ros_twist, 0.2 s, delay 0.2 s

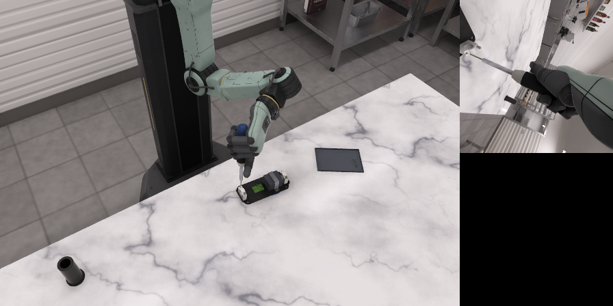R 435 -132 212, -33 -89 -33, 94 -34 -3, 0, tips 80 114 95, 28 38 84, 6 37 69, -16 38 60. Camera 1016 -461 996, -55 34 -76, 53 85 0

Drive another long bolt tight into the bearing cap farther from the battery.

twist: {linear: {x: 0.000, y: 0.000, z: 0.000}, angular: {x: 0.00, y: 0.00, z: 0.00}}
gripper: {position: 0.000}
thumb: {thumb_x: 0.000, thumb_y: 0.000, thumb_z: 0.000}
index: {index_x: 0.000, index_y: 0.000, index_z: 0.000}
middle: {middle_x: 0.000, middle_y: 0.000, middle_z: 0.000}
ring: {ring_x: 0.000, ring_y: 0.000, ring_z: 0.000}
